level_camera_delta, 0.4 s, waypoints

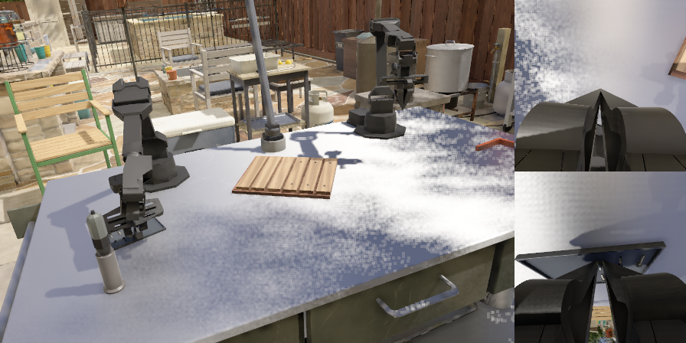R -377 556 888, -31 82 48, -84 0 -55, 6. L 467 387 1308, -1 100 -8, -100 0 7, 0. Camera 574, -3 41 91, 100 8 0

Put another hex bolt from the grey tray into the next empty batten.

R500489500500500500496 L500500500
